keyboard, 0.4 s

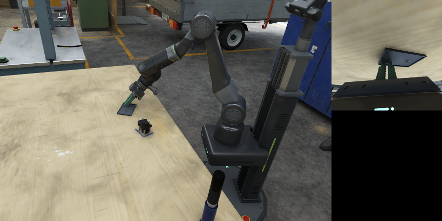R -171 709 1159, -60 79 -14, 22 0 -98, 6. Base. Camera 1488, 3 54 84, 100 -6 0

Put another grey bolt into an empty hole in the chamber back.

> d4 r20 s9 q2 l2 x6
